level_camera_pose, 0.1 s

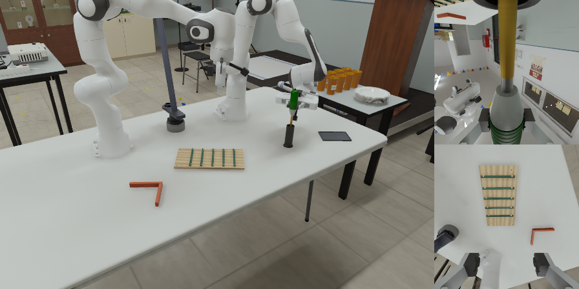R 12 420 1206, -5 100 0, -2 0 -100, 64. L 356 573 1377, -45 3 -89, 89 1 -45, 36. Camera 786, 0 49 87, 100 0 0
R503605551495600500498500400064 L589643594455503411589501455036

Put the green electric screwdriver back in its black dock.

L589651594455504411589501455026
